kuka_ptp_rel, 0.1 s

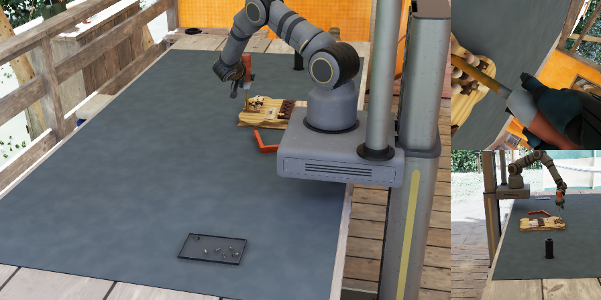R joints 29 57 -8 88 -90 55 62, 353 -437 138, -74 -54 -40, 62 -78 -8, 0, tips 57 79 66, 17 26 68, 4 21 56. Torso joints 588. Base. Camera -45 1407 831, 25 -85 -46, -97 -26 -4

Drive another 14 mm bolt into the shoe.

PTP_REL {A1 0.02, A2 -0.23, A3 -0.02, A4 0.07, A5 0.06, A6 -0.04, A7 -0.20}
